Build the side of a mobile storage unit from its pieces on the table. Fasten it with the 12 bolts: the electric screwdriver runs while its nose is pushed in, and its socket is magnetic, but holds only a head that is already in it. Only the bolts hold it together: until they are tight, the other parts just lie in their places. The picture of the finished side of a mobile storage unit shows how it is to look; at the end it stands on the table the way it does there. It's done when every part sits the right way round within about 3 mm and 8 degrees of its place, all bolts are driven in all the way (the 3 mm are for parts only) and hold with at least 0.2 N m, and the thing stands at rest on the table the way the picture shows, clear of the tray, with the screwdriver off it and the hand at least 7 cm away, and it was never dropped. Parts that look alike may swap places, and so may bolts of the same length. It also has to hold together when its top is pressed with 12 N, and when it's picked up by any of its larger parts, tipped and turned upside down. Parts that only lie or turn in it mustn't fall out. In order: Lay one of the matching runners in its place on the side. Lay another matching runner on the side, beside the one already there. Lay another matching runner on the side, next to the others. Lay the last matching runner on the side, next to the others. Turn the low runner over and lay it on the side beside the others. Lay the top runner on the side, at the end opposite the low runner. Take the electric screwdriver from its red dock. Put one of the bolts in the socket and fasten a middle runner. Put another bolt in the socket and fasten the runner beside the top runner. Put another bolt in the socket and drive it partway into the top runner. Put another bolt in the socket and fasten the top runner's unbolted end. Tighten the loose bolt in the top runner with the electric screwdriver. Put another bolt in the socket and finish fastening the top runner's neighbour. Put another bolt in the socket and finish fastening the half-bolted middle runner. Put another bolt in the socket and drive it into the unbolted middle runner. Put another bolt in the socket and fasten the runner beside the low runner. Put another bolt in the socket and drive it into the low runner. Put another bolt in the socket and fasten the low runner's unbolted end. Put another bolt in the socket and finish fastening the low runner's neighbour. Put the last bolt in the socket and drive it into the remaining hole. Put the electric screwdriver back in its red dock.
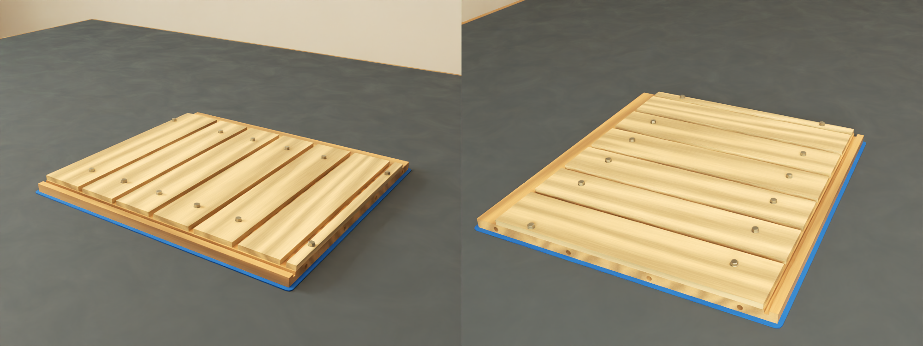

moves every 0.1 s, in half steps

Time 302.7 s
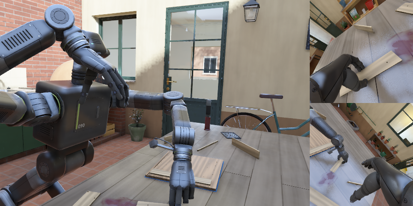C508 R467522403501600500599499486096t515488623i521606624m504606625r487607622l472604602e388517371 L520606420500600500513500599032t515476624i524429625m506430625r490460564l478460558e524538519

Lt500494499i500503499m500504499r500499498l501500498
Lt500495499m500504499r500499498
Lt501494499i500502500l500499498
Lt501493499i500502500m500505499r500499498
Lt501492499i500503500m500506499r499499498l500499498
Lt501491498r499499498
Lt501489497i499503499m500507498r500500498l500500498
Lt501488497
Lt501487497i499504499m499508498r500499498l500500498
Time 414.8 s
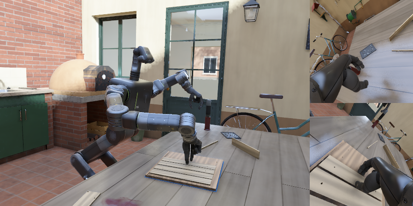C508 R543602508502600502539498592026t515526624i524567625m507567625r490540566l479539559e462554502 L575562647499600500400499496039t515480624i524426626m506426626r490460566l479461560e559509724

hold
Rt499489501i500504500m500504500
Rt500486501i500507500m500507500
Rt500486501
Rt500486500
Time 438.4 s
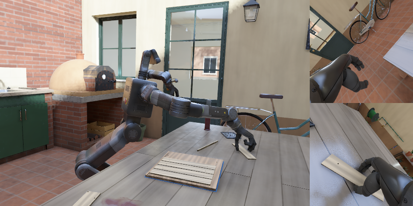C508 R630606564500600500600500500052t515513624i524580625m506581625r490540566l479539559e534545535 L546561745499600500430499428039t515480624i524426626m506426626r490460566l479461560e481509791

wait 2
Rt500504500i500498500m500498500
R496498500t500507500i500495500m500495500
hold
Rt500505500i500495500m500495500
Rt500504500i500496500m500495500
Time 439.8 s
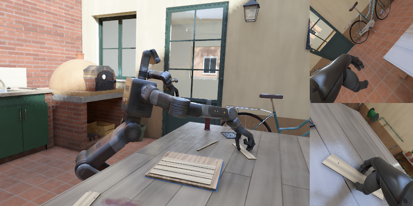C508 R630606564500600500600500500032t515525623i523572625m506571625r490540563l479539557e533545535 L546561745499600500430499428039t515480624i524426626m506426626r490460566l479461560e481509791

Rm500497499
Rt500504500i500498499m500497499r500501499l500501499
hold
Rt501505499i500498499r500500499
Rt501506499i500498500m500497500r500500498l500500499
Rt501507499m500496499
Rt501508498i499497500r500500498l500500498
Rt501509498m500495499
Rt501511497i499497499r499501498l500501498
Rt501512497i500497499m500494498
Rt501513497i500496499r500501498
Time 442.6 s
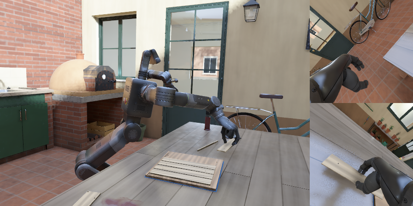C508 R602593548500600500577500436027t515527624i523568625m506570625r490543556l478542551e514532528 L546561745499600500430499428039t515480624i524426626m506426626r490460566l479461560e481509791

R399500447500566500500e446472493
R399500447501564502500
R402502450501564502500
R404506449499566503500
R406502448499566503500
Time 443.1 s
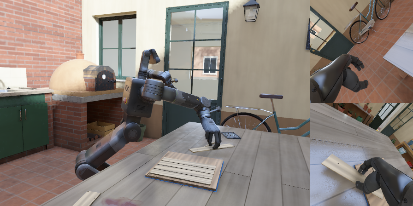C508 R576593535501600500529499404027t515527624i523568625m506570625r490543556l478542551e501524527 L546561745499600500430499428039t515480624i524426626m506426626r490460566l479461560e481509791

R405502446501564502500
R403504447501564502500
R403504447501566502500e456484506
R408504447501566502500
R424502454501556502500
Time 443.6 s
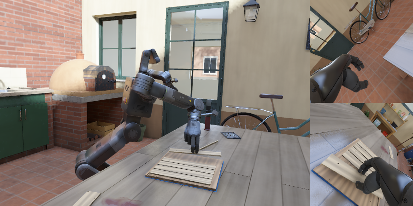C508 R551595520501600500471500404027t515527624i523568625m506570625r490543556l478542551e488518528 L546561745499600500430500428039t515480624i524426626m506426626r490460566l479461560e481509791

R459500475499530503500
hold
R501498502
R502498504
hold
hold
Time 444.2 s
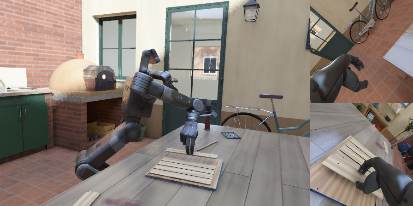C508 R548595518500600500463500407027t515527624i523568625m506570625r490543556l478542551e486517529 L546561745499600500430500428039t515480624i524426626m506426626r490460566l479461560e481509791

hold
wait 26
R500504500
R498516501500502500500
R498524501
R497528499500502500500
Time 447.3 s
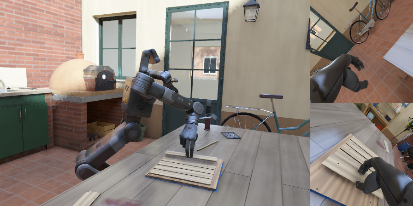C508 R548598518500600500463500407027t515527624i523568625m506570625r490543556l478542551e488517528 L546561745499600500430500428039t515480624i524426626m506426626r490460566l479461560e481509791

R497522499
hold
hold
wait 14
R501498502
R503500501500502500500
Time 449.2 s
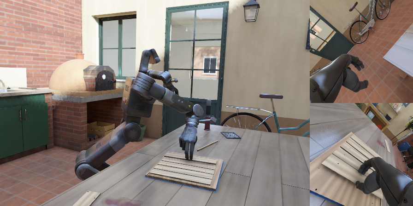C508 R548601518500600500462500407027t515527624i523568625m506570625r490543556l478542551e489518528 L546561745499600500430500428039t515480624i524426626m506426626r490460566l479461560e481509791

R504500500
R503500501
R501500502
R501500502
R501500502
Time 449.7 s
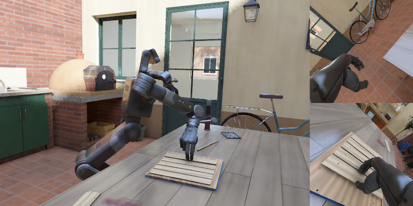C508 R548602518500600500461500408027t515527624i523568625m506570625r490543556l478542551e489518528 L546561745499600500430500428039t515480624i524426626m506426626r490460566l479461560e481509791

R501500502
R499500503
R497500504
R496500502
hold
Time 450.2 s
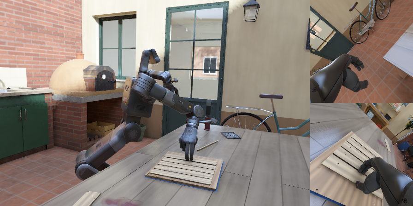C508 R548602518500600500461500408027t515527624i523568625m506570625r490543556l478542551e490518528 L546561745499600500430500428039t515480624i524426626m506426626r490460566l479461560e481509791

R499500498
R502502499
hold
hold
hold
R501500502
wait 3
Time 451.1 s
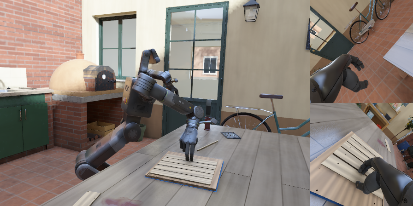C508 R548603518500600500461500408027t515527624i523568625m506570625r490543556l478542551e490518528 L546561745499600500430500428039t515480624i524426626m506426626r490460566l479461560e481509791

Re530444516
hold
hold
hold
hold
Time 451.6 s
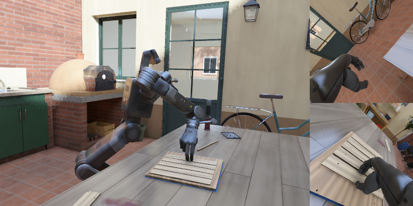C508 R548603518500600500461500408027t515527623i523568625m506570625r490543556l478542551e494511530 L546561745499600500430500428039t515480624i524426626m506426626r490460566l479461560e481510791

hold
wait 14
Rt501509498i500498499m500495498r500499502l500499501
Rt501501500i500502500m500500499r500497504l501498505
Rt500494501i500505501m500503500r500498505
Rt500493501i500506501m500504501r500499508l501498507
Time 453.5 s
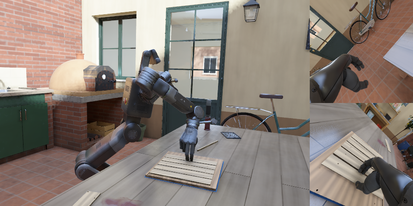C508 R548603518500600500461500408031t515525624i523571625m506572625r490541561l479540555e494511530 L546561745499600500430500428039t515480624i524426626m506426626r490460566l479461560e481510791

Rt500492501i500506501
Rr500500504
Rt500499500
hold
Ri501502500
Ri501503500
hold
hold
hold
hold
Ri500503501
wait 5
Ri500502501
Ri500502500
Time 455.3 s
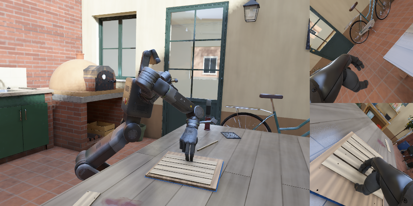C508 R548603518500600500461500408039t515520624i523573625m506574626r490540566l479539559e494511530 L546561745499600500430500428039t515480624i524426626m506426626r490460566l478461560e481510791

Ri500501500
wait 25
R499490503
R498470501
R502452499
R506448504
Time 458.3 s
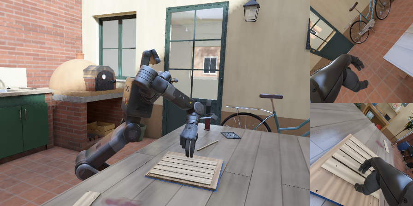C508 R548596518500600500461500408040t515520624i524574626m506574626r490540566l479539559e491509531 L546561745499600500430500428039t515480624i524426626m506426626r490460566l479461560e481510791

R513454509500490500500t500495500i500504500m500504500
R527464514500472500500t500490500i500510500m500510500
R540474518500454500500t500490500i500510500m500510500
R549482523500444500500
R557488526500438500500
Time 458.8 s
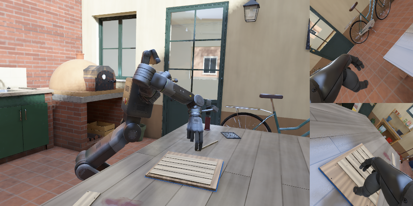C508 R557589522499600500495500400060t514509624i524585626m506585626r490540566l479539559e489507532 L546561745499600500430500428039t515480624i524426626m506426626r490460566l479461560e481510791

R558494528499436498500
R558498528499436498500
R556498528500438500500
R559496529502436499500
R559494529501436497500e502512495
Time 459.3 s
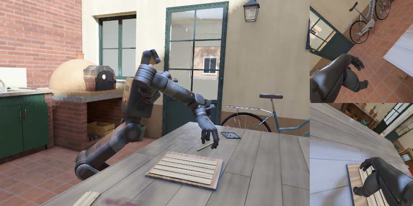C508 R573589529499600500551501414061t515509624i524585626m506585626r490540566l479539559e490508532 L546561745499600500430500428039t515480624i524426626m506426626r490460566l479461560e481510791

R557492530501438497500
R555492531500438500500
R554492529500438500500
R556494528501438497500
R556494528501436497500
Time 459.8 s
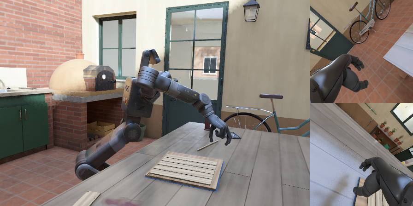C508 R588588537499600500589501455061t515509624i524585626m506585626r490540566l479539559e494510530 L546561745499600500430499428039t515480624i524426626m506426626r490460566l479461560e481509791

R556494528500436500500
R558492528500436500500
R557492530499436498500
R556492528501438497500e539552490
R556494528501436497500
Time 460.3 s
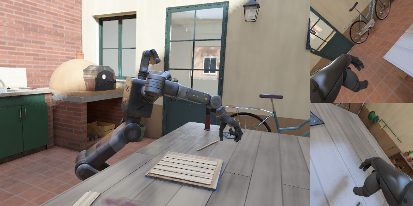C508 R603586544499600501599501511061t515509624i524585626m506585626r490540566l479539559e503518528 L546562745499600500430500428039t515480624i524426626m506426626r490460566l479461560e481510791

R556494528499436498500
R556490528499436498500
R545490525500448500500
R523494515500470500500
hold
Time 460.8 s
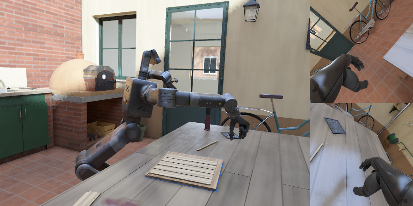C508 R613585549499600501586501550061t515509624i524585626m506585626r490540566l479539559e517532528 L546561745499600500430499428039t515480624i524426626m506426626r490460566l479461560e481510791

hold
hold
hold
hold
hold
B498498497
